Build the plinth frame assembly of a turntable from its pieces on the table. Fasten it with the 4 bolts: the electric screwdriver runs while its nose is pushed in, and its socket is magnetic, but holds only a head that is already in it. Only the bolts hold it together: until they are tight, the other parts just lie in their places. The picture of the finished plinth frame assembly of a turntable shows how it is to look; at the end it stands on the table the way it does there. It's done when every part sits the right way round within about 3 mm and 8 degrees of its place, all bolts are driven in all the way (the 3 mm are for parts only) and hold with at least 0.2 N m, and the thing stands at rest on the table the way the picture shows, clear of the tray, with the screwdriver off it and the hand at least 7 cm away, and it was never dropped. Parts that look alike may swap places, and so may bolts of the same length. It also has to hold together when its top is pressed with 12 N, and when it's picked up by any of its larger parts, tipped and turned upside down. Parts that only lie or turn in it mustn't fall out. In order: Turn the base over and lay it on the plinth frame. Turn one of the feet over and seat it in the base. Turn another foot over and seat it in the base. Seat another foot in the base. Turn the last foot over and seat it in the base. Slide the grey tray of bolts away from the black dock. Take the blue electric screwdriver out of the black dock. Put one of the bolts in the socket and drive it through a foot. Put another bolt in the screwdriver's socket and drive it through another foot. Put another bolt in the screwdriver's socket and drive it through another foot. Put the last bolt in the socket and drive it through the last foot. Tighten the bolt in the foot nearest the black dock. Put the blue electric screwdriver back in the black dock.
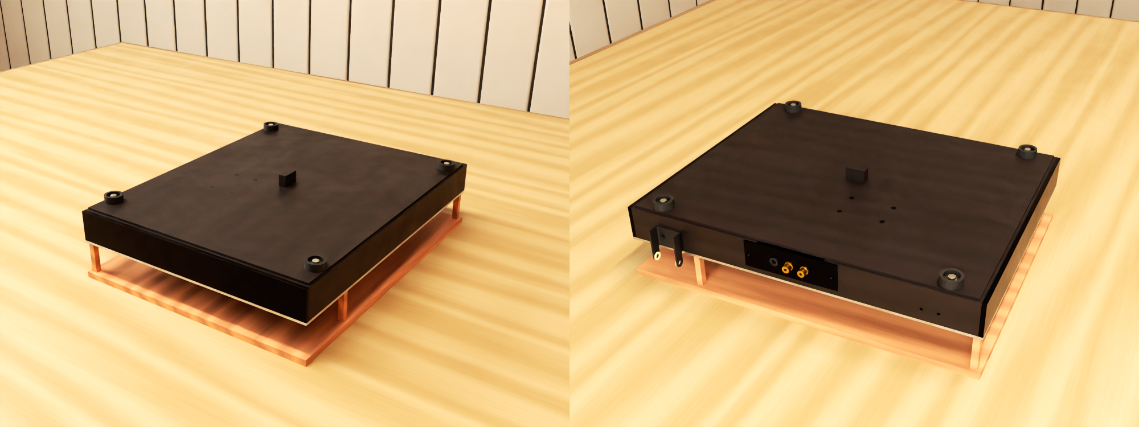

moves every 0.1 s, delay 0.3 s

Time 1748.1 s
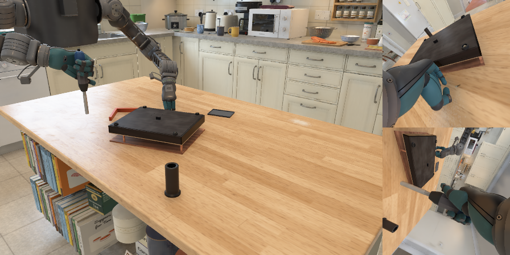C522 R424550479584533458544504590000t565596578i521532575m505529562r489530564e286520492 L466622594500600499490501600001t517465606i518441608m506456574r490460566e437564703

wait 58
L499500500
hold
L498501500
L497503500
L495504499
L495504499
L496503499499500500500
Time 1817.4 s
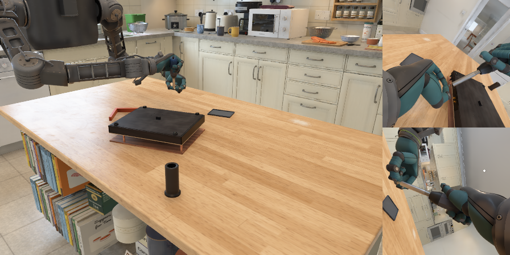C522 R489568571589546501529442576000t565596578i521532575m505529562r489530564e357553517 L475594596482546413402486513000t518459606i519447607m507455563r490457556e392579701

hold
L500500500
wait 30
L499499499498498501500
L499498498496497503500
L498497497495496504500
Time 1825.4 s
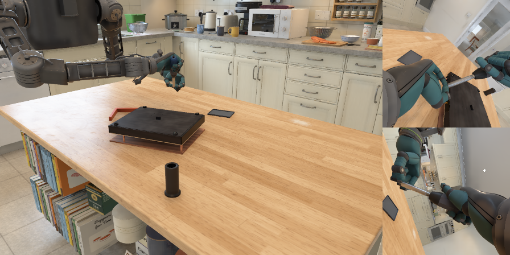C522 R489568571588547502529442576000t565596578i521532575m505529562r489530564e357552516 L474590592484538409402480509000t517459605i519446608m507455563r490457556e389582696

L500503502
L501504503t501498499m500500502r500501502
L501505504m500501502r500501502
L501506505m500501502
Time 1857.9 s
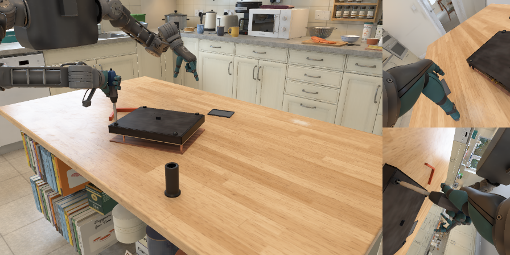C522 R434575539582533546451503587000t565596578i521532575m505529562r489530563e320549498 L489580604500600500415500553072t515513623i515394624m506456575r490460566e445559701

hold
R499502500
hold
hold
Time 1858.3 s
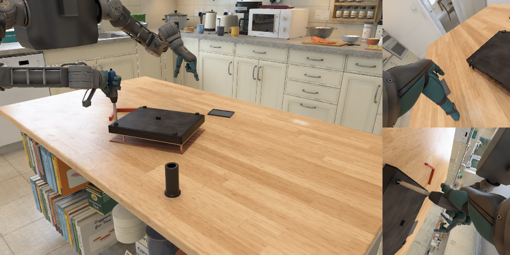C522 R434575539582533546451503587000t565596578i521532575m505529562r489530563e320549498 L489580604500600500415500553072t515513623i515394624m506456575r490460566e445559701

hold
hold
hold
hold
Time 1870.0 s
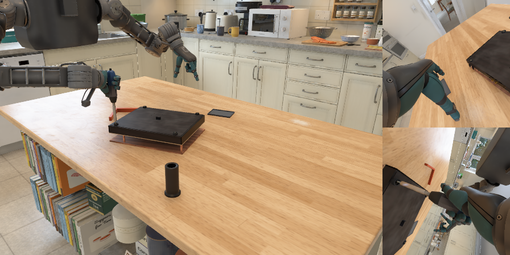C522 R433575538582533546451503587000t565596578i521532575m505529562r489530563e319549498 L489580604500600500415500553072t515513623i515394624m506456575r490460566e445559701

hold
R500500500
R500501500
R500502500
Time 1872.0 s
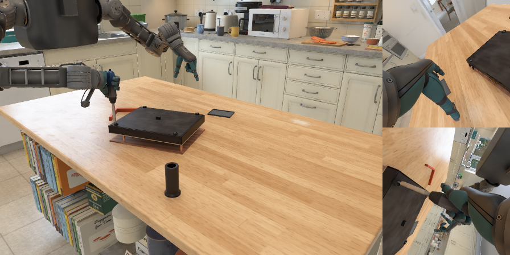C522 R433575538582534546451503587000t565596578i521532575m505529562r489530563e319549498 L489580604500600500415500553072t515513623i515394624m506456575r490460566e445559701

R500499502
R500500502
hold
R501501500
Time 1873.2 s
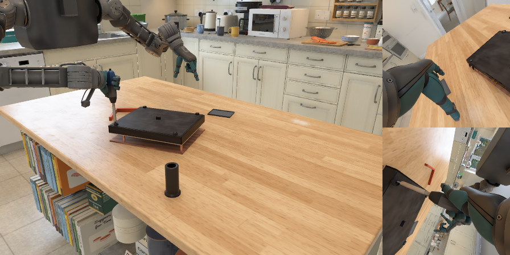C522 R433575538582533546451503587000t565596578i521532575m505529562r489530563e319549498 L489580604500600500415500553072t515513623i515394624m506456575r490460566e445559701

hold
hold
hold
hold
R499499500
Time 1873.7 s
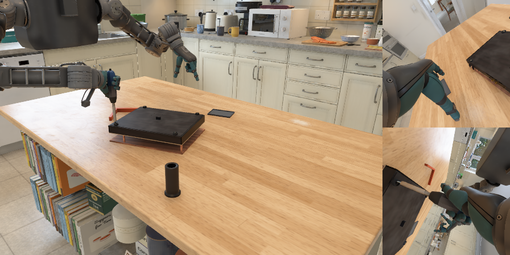C522 R433575538582534546451503587000t565596578i521532575m505529562r489530563e319549498 L489580604500600500415500553072t515513623i515394624m506456575r490460566e445559701

R499498500
R499497499
hold
R500499498
R500500498
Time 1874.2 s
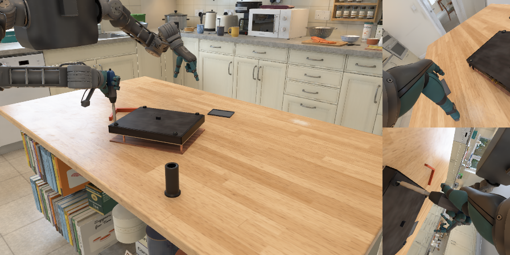C522 R433575539582534546451503587000t565596578i521532575m505529562r489530563e319549498 L489580604500600500415500553072t515513623i515394624m506456575r490460566e445559701

R499500497
R499499497
R499499497
R500499498
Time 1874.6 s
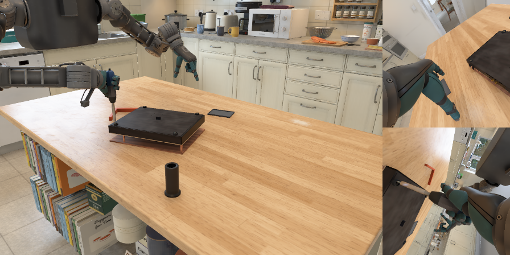C522 R433575538582533546451503587000t565596578i521532575m505529562r489530563e319549498 L489580604500600500415500553072t515513623i515394624m506456575r490460566e445559701

R500500498
hold
R501501499
R501502500
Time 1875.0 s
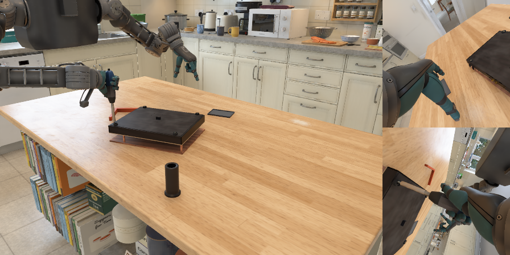C522 R432574537582533546451503587000t565596578i521532575m505529562r489530563e318549498 L489580604500600500415500553072t515513623i515394624m506456575r490460566e445559701

R501502500
R500503500
hold
hold
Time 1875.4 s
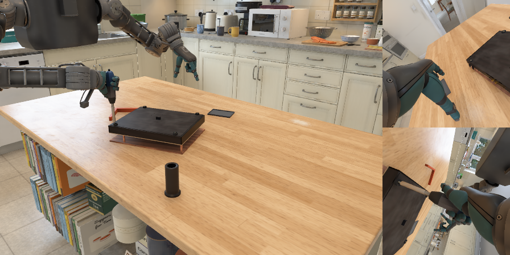C522 R433575537582533546451503587000t565596578i521532575m505529562r489530563e319549498 L489580604500600500415500553072t515513623i515394624m506456575r490460566e445559701

hold
hold
hold
hold
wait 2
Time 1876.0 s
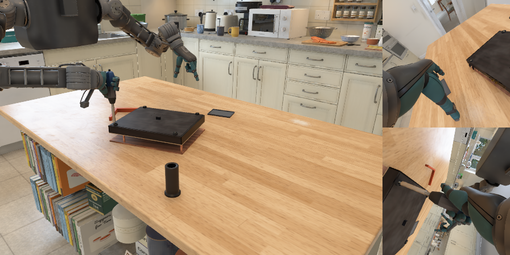C522 R433575537582534546451503587000t565596578i521532575m505529562r489530563e319549498 L489580604500600500415500553072t515513623i515394624m506456575r490460566e445559701

hold
R499500500
R499498500
R499498501
R500498502
R501498502
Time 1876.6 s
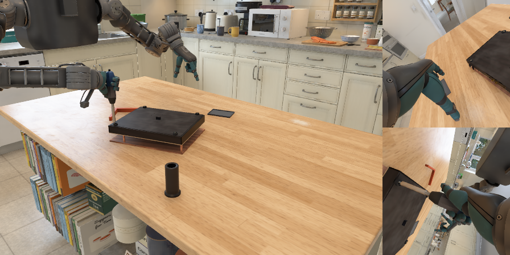C522 R433575537582534546451503587000t565596578i521532575m505529562r489530563e319549498 L489580604500600500415500553072t515513623i515394624m506456575r490460566e445559701

R502499502
hold
R502499502
R502499502
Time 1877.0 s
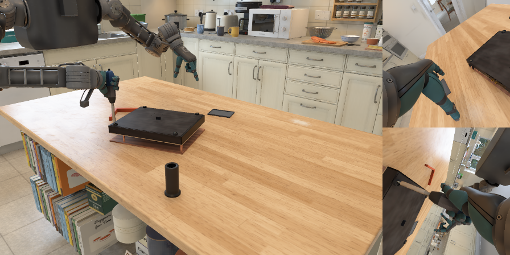C522 R433575537582533546451503587000t565596578i521532575m505529562r489530563e318549498 L489580604500600500415500553072t515513623i515394624m506456575r490460566e445559701

R502499502
R501500502
R501500502
hold
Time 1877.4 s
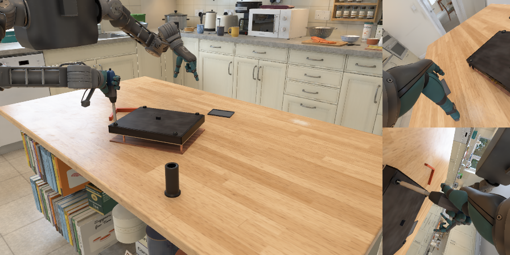C522 R433574538582533546451503587000t565596578i521532575m505529562r489530563e319549498 L489580604500600500415500553072t515513623i515394624m506456575r490460566e445559701

R500501500
hold
R499502500
R500502500
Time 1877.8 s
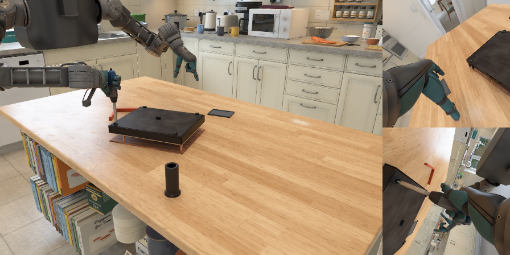C522 R434575539582533546451503587000t565596578i521532575m505529562r489530563e320549498 L489580604500600500415500553072t515513623i515394624m506456575r490460566e445559701

hold
R500503500
hold
hold
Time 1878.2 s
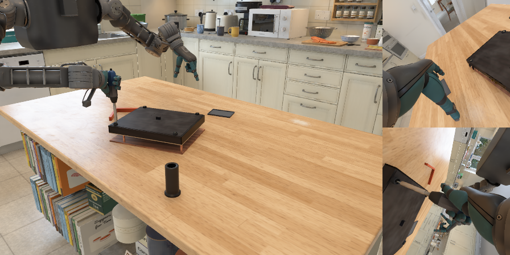C522 R434575539582533546451503587000t565596578i521532575m505529562r489530563e320549498 L489580604500600500415500553072t515513623i515394624m506456575r490460566e445559701

hold
hold
hold
hold
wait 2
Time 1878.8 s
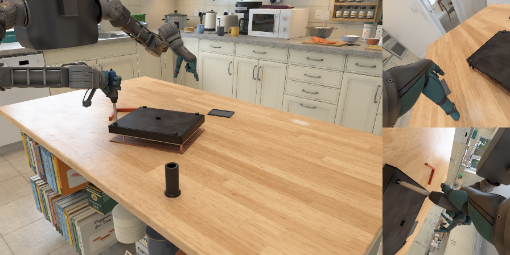C522 R434575539582534546451503587000t565596578i521532575m505529562r489530563e320549498 L489580604500600500415500553072t515513623i515394624m506456575r490460566e445559701

R500500500
R500498500
R500498499
R500498498
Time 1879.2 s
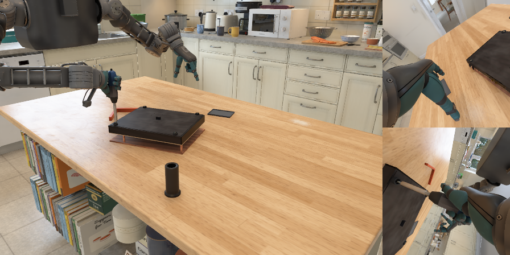C522 R434575539582534546451503587000t565596578i521532575m505529562r489530563e320549498 L489580604500600500415500553072t515513623i515394624m506456575r490460566e445559701

R500499497
R501499497
hold
R501500499
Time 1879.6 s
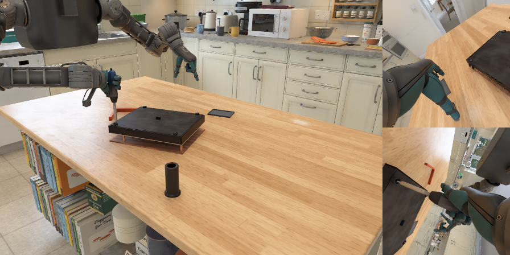C522 R434575539582533546451503587000t565596578i521532575m505529562r489530563e320549498 L489580604500600500415500553072t515513623i515394624m506456575r490460566e445559701

R500501499
R499502500
R499502500
R499503500
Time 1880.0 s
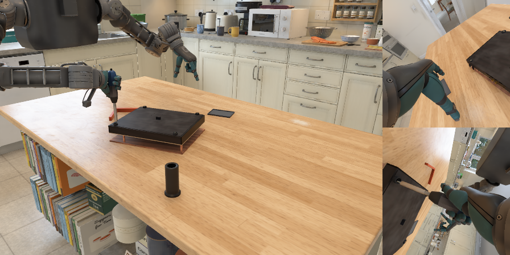C522 R434575538582533546451503587000t565596578i521532575m505529562r489530563e320549498 L489580604500600500415500553072t515513623i515394624m506456575r490460566e445559701

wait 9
R499501500
R500499500
R500498500
hold
R500498499
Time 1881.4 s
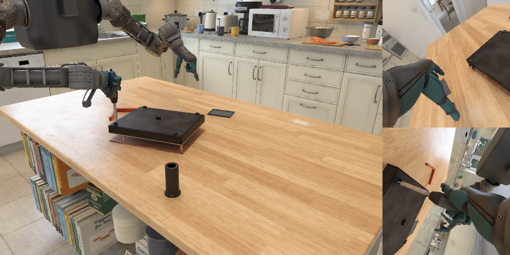C522 R434575538582533546451503587000t565596578i521532575m505529562r489530563e320549498 L489580604500600500415500553072t515513623i515394624m506456575r490460566e445559701

R501499498
hold
hold
R500500499
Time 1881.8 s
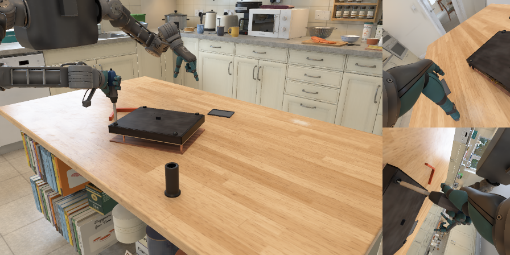C522 R434575538582533546451503587000t565596578i521532575m505529562r489530563e320549498 L489580604500600500415500553072t515513623i515394624m506456575r490460566e445559701

R500501500
R500502500
hold
R500502500
R500502500
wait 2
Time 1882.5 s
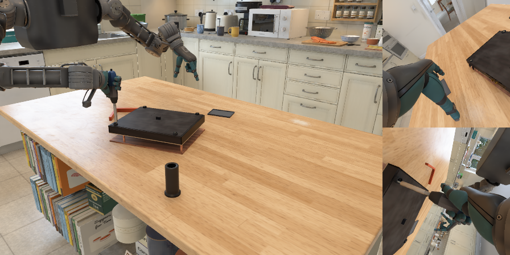C522 R434575537582533546451503587000t565596578i521532575m505529562r489530563e320549498 L489580604500600500415500553072t515513623i515394624m506456575r490460566e445559701

hold
hold
hold
hold
hold
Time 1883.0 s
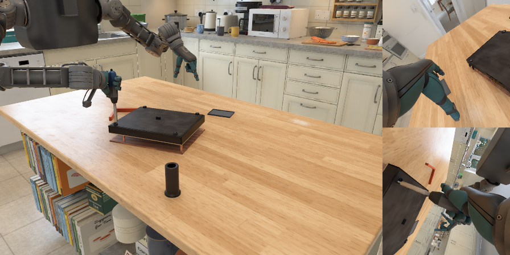C522 R434575537582534546451503587000t565596578i521532575m505529562r489530563e320549498 L489580604500600500415500553072t515513623i515394624m506456575r490460566e445559701

hold
R499499500
R499498501
R499498501
R499498501
R498499501
R498499501
R498499501
hold
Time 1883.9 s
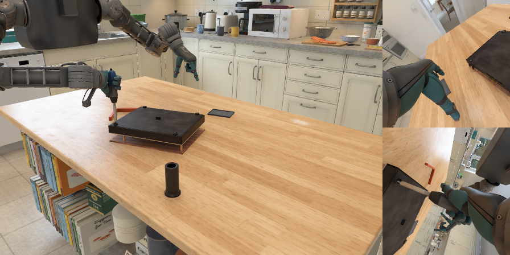C522 R434575538582533546451503587000t565596578i521532575m505529562r489530563e320549498 L489580604500600500415500553072t515513623i515394624m506456575r490460566e445559701

R500501500
hold
R499502500
hold
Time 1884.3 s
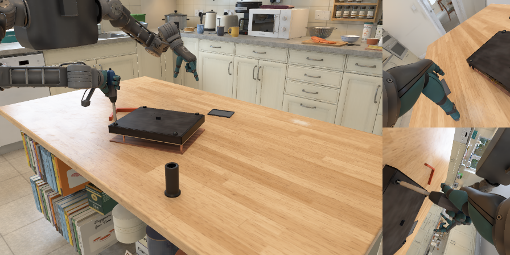C522 R433574538582533546451503587000t565596578i521532575m505529562r489530563e319549498 L489580604500600500415500553072t515513623i515394624m506456575r490460566e445559701

R499502499
hold
hold
hold
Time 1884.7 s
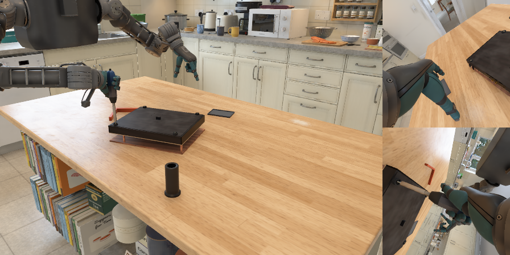C522 R433575538582533546451503587000t565596578i521532575m505529562r489530563e319549498 L489580604500600500415500553072t515513623i515394624m506456575r490460566e445559701

hold
hold
hold
hold
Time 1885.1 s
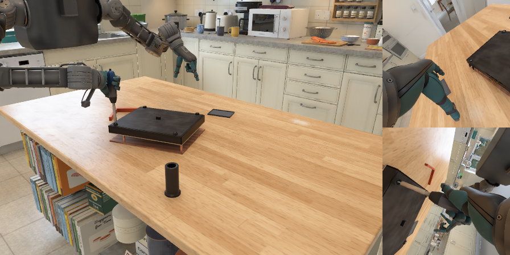C522 R433575538582533546451503587000t565596578i521532575m505529562r489530563e319549498 L489580604500600500415500553072t515513623i515394624m506456575r490460566e445559701

hold
hold
hold
hold
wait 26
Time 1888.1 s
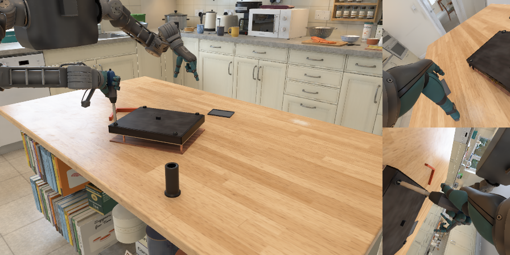C522 R433575538582533546451503587000t565596578i521532575m505529562r489530563e319549498 L489580604500600500415500553072t515513623i515394624m506456575r490460566e445559701

hold
hold
hold
hold
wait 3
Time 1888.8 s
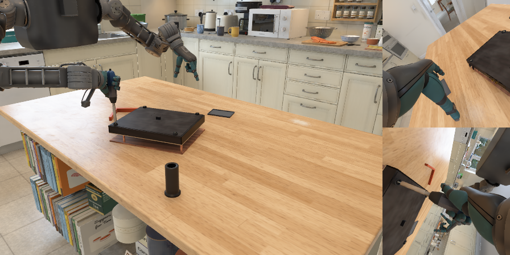C522 R433575538582533546451503587000t565596578i521532575m505529562r489530563e319549498 L489580604500600500415500553072t515513623i515394624m506456575r490460566e445559701

hold
hold
hold
hold
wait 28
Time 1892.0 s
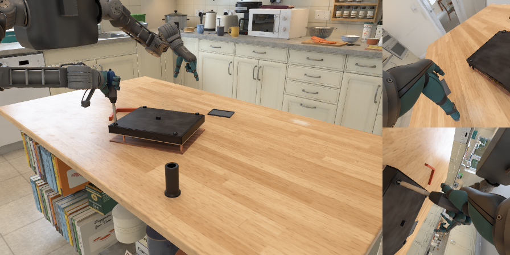C522 R433575538582533546451503587000t565596578i521532575m505529562r489530563e319549498 L489580604500600500415500553072t515513623i515394624m506456575r490460566e445559701

hold
hold
hold
hold
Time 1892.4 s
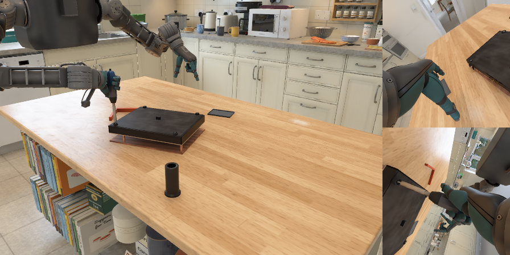C522 R433575538582533546451503587000t565596578i521532575m505529562r489530563e319549498 L489580604500600500415500553072t515513623i515394624m506456575r490460566e445559701

hold
hold
hold
hold
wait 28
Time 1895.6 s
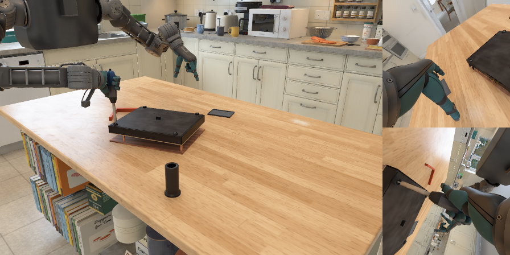C522 R433575538582533546451503587000t565596578i521532575m505529562r489530563e319549498 L489580604500600500415500553072t515513623i515394624m506456575r490460566e445559701

hold
hold
hold
hold
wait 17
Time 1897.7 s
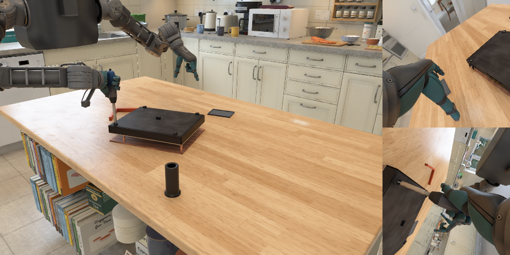C522 R433575538582533546451503587000t565596578i521532575m505529562r489530563e319549498 L489580604500600500415500553072t515513623i515394624m506456575r490460566e445559701

hold
hold
hold
hold
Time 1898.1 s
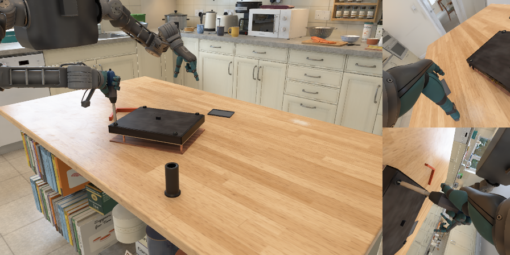C522 R433575538582533546451503587000t565596578i521532575m505529562r489530563e319549498 L489580604500600500415500553072t515513623i515394624m506456575r490460566e445559701

hold
hold
hold
hold
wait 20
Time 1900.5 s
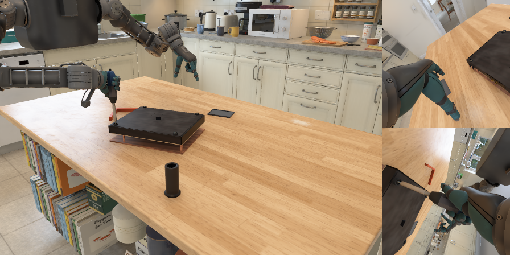C522 R433575538582533546451503587000t565596578i521532575m505529562r489530563e319549498 L489580604500600500415500553072t515513623i515394624m506456575r490460566e445559701

hold
hold
hold
hold
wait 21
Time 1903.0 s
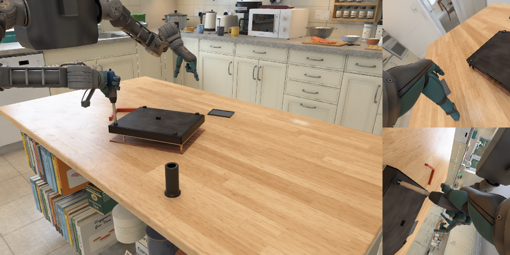C522 R433575538582533546451503587000t565596578i521532575m505529562r489530563e319549498 L489580604500600500415500553072t515513623i515394624m506456575r490460566e445559701

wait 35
R499500500
R499498500
R499496499
R499493499
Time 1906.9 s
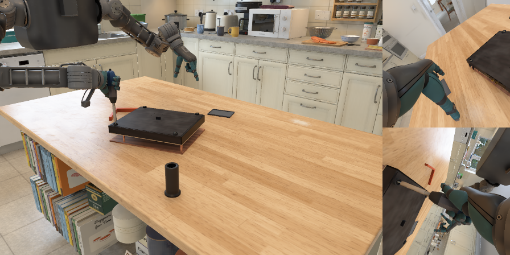C522 R433575538582533546451503587000t565596578i521532575m505529562r489530563e319549498 L489580604500600500415500553072t515513623i515394624m506456575r490460566e445559701

R500490500
R501489500
R501489500
R500491499
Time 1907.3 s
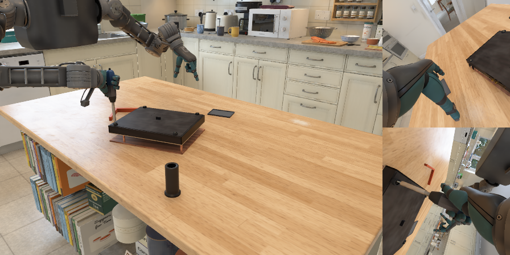C522 R433574538582533546451503587000t565596578i521532575m505529562r489530563e319549498 L489580604500600500415500553072t515513623i515394624m506456575r490460566e445559701

R500494499
hold
hold
hold
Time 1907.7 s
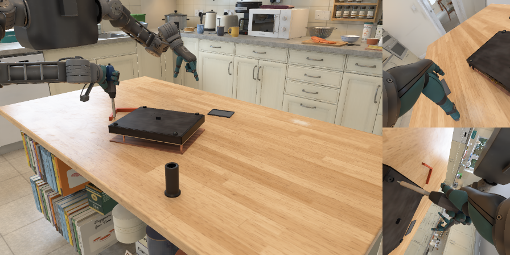C522 R433570538582533546451503587000t565596578i521532575m505529562r489530563e319547497 L489580604500600500415500553072t515513623i515394624m506456575r490460566e445559701

hold
R500500500
hold
hold
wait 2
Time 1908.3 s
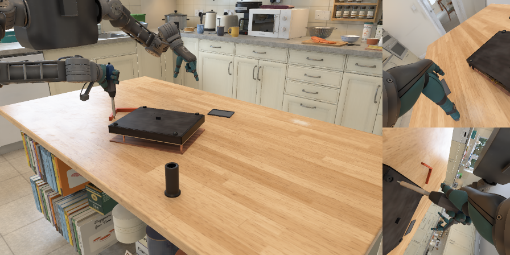C522 R433569538582533546451503587000t565596578i521532575m505529562r489530563e319547497 L489580604500600500415500553072t515513623i515394624m506456575r490460566e445559701

hold
hold
hold
hold
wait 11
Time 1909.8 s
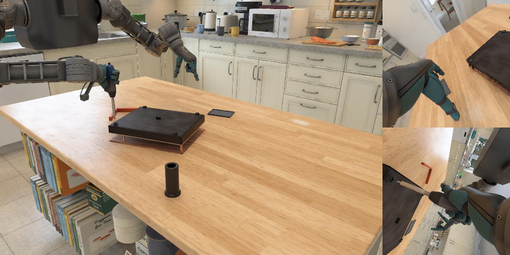C522 R433569538582533546451503587000t565596578i521532575m505529562r489530563e319547497 L489580604500600500415500553072t515513623i515394624m506456575r490460566e445559701

hold
hold
hold
hold
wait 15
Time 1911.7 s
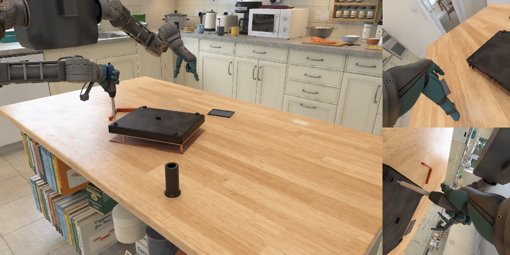C522 R433569538582533546451503587000t565596578i521532575m505529562r489530563e319547497 L489580604500600500415500553072t515513623i515394624m506456575r490460566e445559701

hold
hold
hold
hold
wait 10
